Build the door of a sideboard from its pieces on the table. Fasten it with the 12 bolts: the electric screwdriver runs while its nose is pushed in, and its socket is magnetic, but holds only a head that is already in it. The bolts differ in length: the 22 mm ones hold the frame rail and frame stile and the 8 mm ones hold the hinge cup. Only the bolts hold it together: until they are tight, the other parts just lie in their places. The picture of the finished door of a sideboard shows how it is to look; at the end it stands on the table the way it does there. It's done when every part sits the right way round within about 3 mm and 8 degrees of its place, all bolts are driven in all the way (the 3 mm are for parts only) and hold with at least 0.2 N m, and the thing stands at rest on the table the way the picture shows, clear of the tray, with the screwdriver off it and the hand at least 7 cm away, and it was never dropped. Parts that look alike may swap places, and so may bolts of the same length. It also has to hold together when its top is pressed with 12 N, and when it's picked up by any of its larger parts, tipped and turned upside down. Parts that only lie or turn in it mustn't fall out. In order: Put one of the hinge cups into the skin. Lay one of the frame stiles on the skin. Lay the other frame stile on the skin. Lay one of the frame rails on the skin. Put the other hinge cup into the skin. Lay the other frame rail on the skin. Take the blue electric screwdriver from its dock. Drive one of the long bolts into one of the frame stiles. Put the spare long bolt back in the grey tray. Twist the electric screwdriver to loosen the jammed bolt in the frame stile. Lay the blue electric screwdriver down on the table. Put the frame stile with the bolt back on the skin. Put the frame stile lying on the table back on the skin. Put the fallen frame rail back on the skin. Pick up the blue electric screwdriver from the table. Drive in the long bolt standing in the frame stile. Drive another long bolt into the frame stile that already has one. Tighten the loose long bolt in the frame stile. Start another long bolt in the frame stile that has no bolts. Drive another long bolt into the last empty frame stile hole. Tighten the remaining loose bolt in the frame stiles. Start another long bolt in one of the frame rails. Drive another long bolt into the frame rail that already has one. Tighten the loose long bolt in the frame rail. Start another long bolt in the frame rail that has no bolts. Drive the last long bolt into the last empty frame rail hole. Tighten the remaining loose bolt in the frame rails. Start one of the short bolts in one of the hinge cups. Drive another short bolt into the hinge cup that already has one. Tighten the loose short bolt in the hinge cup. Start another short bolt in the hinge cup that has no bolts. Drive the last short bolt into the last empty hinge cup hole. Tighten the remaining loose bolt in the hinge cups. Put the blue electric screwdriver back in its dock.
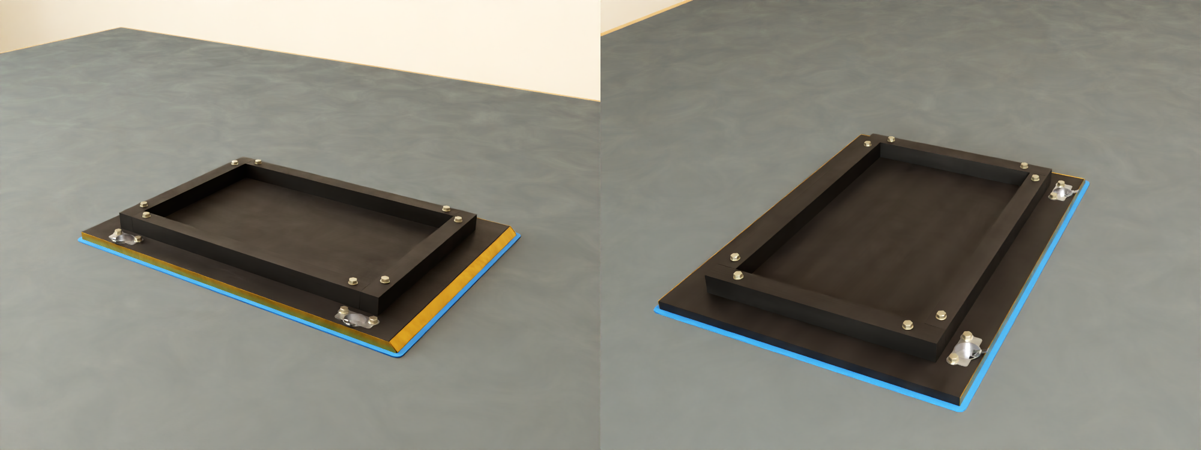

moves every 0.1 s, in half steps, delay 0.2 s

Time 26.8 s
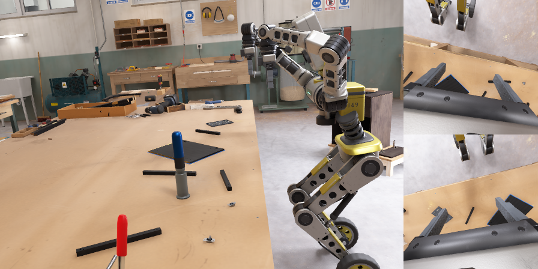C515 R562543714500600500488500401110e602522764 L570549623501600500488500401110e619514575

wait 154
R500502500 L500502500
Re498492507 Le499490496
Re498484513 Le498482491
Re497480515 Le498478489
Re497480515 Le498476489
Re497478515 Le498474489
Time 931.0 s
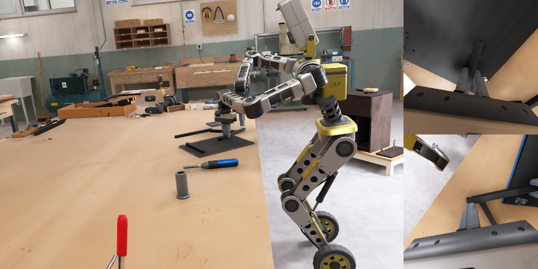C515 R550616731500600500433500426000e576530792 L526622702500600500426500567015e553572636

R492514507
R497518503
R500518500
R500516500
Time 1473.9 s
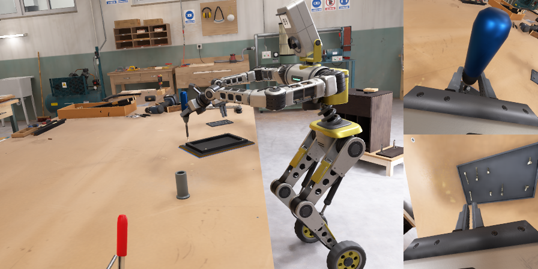C515 R531618807517598507409518462008e592557818 L474583680433552553563500578035e573561615

hold
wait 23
R500502497 L501498502
R502506493 L504498505
R505510490 L508500509
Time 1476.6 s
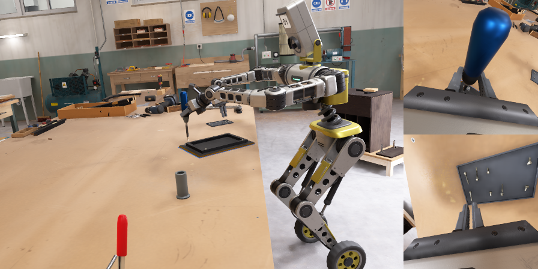C515 R531618807517598507409518462008e592557818 L474583680433552553563500578035e573561615

R507514486 L512502514
R507516486 L512504514
R506516492 L509504511
R503512497 L505504506
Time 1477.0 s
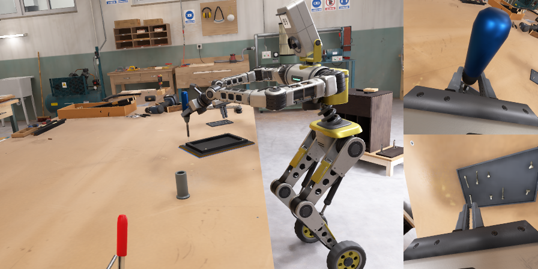C515 R531620805517598507409518462008e592557818 L475583682433552553563500578035e573561615

R500510500 L504504505
R499508498 L501506502
R499504498 L502506499
R497502500 L502504499
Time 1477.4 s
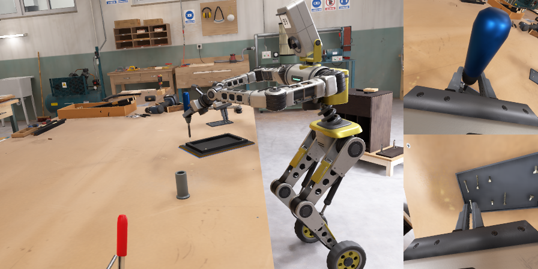C515 R532622804517598507409518462008e592557818 L477585683433552553563500578035e573561614

R497500500 L500502500
R496500498 L500504500
R493500498
L500500500
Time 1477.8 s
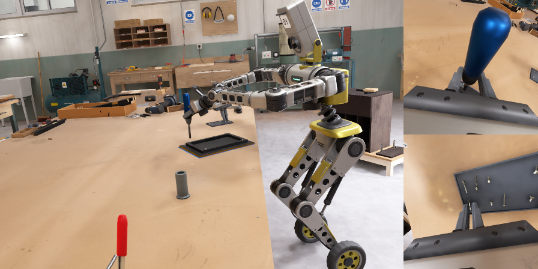C515 R531623803517598507409518462008e591558818 L477586683433552553563500578035e573562614

R497500500500500503500
R497502500500500506500 L500498500
R500504500496500511500
R502504499493500514500
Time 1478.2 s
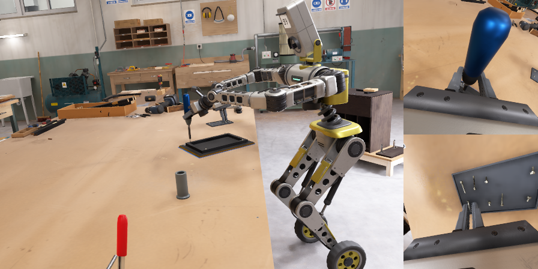C515 R530623803516598507409517462008e591558817 L477587684433552553563500578035e573562615

R503506500492500518500
R502508499493500517500
R503504500495500512500
R503504500497500508500
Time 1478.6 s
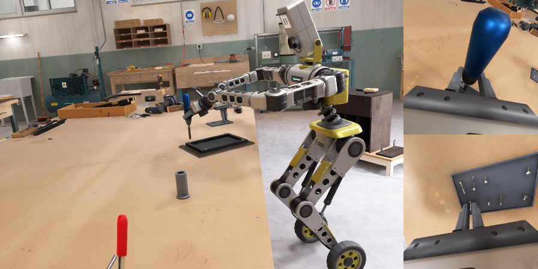C515 R530624803509600504408509462008e595556819 L477587684433552553563500578035e573563615

hold
hold
hold
R501502502500500497497
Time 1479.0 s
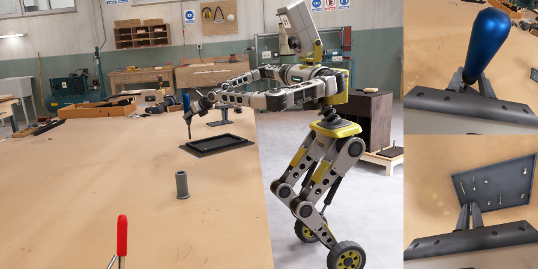C515 R530624803499600500408499462008e599553820 L477587683433552553563500578035e573563615

hold
hold
hold
hold
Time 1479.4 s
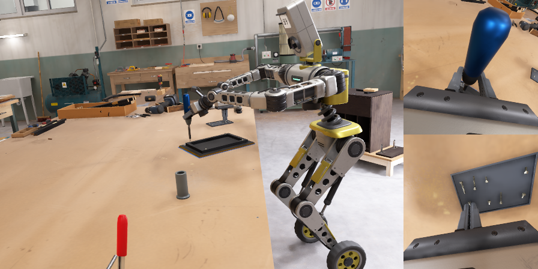C515 R531624803500600500408500462002e599554820 L477587683433552553563500578035e573563615

hold
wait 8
R500500500
R500492500 L500500500
R500480500 L500502500
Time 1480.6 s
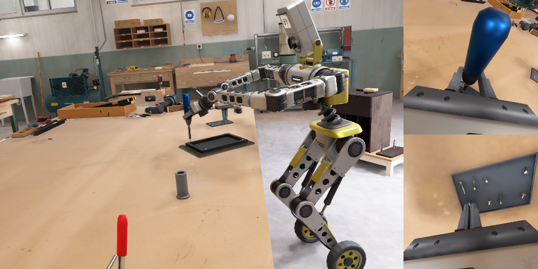C515 R531624803500600500408500462002e599554820 L477587683433552553563500578035e573562615

R500466500 L502504499
R501458502 L502504499
R503456500 L502506499
R503462500 L500504500
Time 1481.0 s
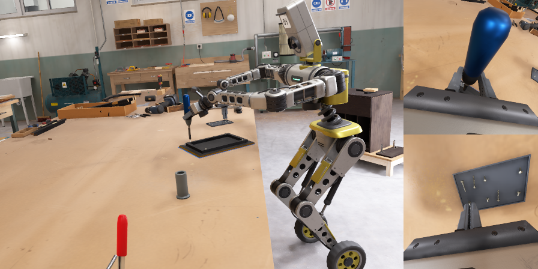C515 R531619803500600500408501462002e599553821 L477588683434552553563500578035e573563615

R503476500 L500502500
R500486500
hold
hold
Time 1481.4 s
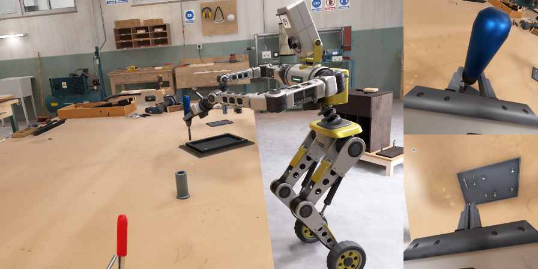C515 R531612803500600500408501462002e601552821 L477589683434552553563500578035e574564615

R502500499
hold
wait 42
R498498491496502501500
R493496477489502499500 L502500499
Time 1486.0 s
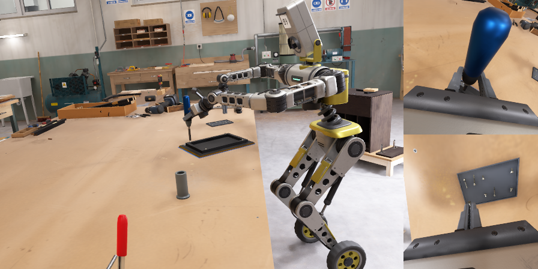C515 R531612803501600500408501462002e601552821 L477589683433552553563500578035e574564615

R487496448476504497500
R482494421466506495500
R477492403457508493500 L500500500
R475490392451508492500
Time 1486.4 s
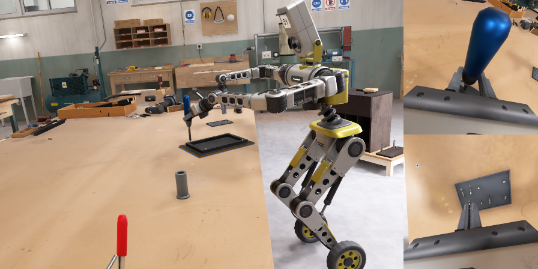C515 R529611795502599488407498464002e599553820 L477589683433552553563500578035e574564615

R476492386448508492500 L500500500
R474492382450508491500 L500500500
R474490385448508489500 L500502500
R474488388448506489500
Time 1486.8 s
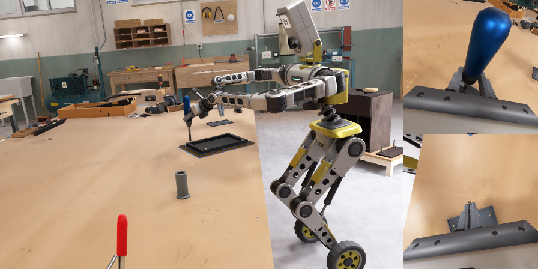C515 R524610772506589454404492472002e591557818 L477589683433552553563500578035e574564615

R475486392448506489500
R475484392449506486500 L500504500
R474482393449506486500e461538467
R472484395449506486500 L500506500
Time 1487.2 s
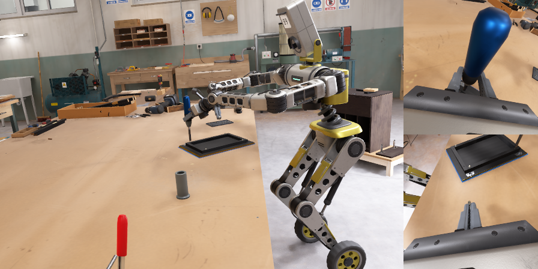C515 R519607748510565425403491479002e583564813 L477589683433552553563500578035e574564615

R471482396450504488500 L500508500
R473482396450504485500 L500510500499500498500
R476480402453502485500 L500512500
R479482412457502487500 L500512500
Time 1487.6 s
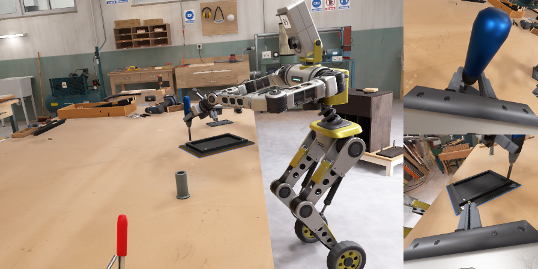C515 R513603725513531406401495485002e574574804 L477590683433552553563500578035e574564615

R482486433467502492500 L500512500
R487492458479502494500 L500512500
R493496480490502498500
L499512498
